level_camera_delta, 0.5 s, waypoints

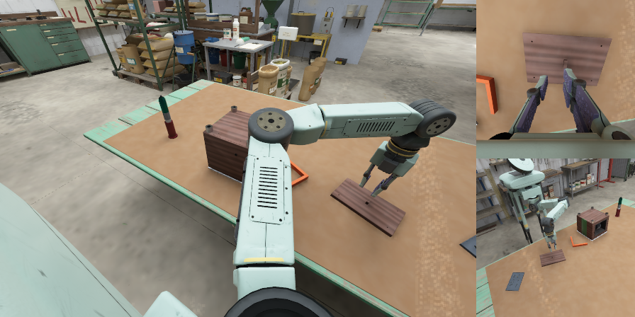R 427 457 362, -1 100 0, 68 0 -74, 28. Base. Head 31 43. Camera 555, 0 68 73, 100 0 0

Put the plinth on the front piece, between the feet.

R524534494500506499500 B500500500
